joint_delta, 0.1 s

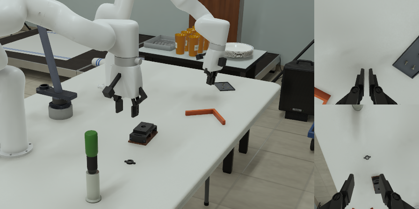R joints 94 -30 -70 128 -31 67 135, 464 -223 211, 0 0 -100, -100 9 0, 54. L joints 93 -26 -120 124 -29 53 153, 449 554 79, -11 -5 -99, 30 95 -8, 9. Camera 1199 -1410 786, -43 82 -37, 88 47 2

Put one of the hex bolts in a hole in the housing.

R501500499500501500500500 L534461426418491532599501
